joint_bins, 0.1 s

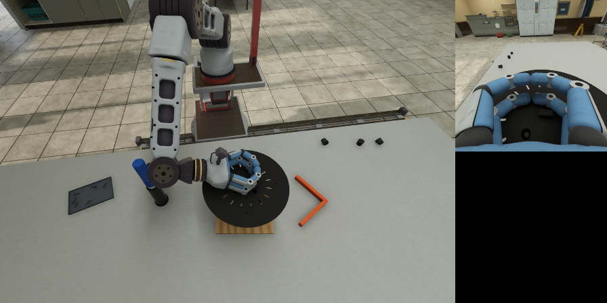R joints 16 58 78 68 91 -48, 933 56 183, -1 97 -25, 100 0 -1, 0, tips 18 -8 130, 18 7 129, -18 9 130, -18 -9 130. Torso joints 380. Base. Camera 1235 -56 672, -62 6 -78, 13 99 -3

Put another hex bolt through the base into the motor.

128 129 127 128 129 130 1 128 128 128 128 128 128 128 128 128 128 128 128 128 128 128 128
